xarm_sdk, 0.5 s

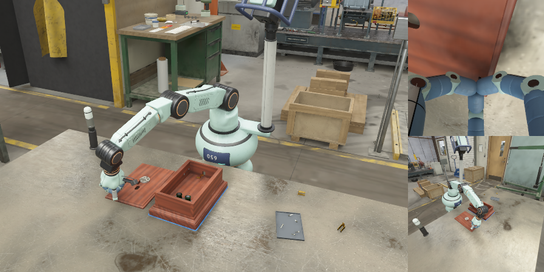R 579 -230 24, -27 -21 -94, 91 -38 -18, 0, tips 0 -7 132, 7 4 133, -6 4 132. Base. Camera 1561 565 907, -82 -34 -45, -39 92 2
arm.set_servo_cartesian([578.7, -230.2, 24.3, -169.3, 17.1, 70.7])
arm.set_gripper_position(0)
arm.move_thumb(0.0, -7.5, 132.1)
arm.move_index(7.0, 4.1, 132.8)
arm.move_middle(-6.5, 3.7, 132.4)
base.move(0.0, 0.0, 0.0)

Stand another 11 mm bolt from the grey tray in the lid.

arm.set_servo_cartesian([578.7, -230.7, 20.8, -169.4, 17.1, 70.7])
arm.move_thumb(0.0, -3.0, 129.1)
arm.move_index(-0.1, 0.1, 126.8)
arm.move_middle(0.5, -0.3, 127.4)
base.move(0.0, -0.1, 0.0)
